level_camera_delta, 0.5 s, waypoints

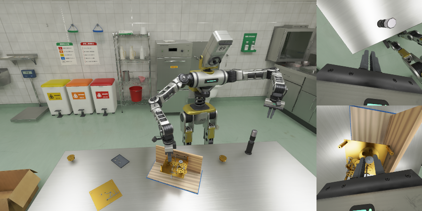R 67 753 789, 9 100 -3, 0 3 100, 25. L 783 595 1023, -1 100 0, -82 -1 58, 7. Base. Camera 1650, 0 44 90, 100 0 0

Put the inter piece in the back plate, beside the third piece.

R501500500507577501475 L500500500500500500502 B500500500
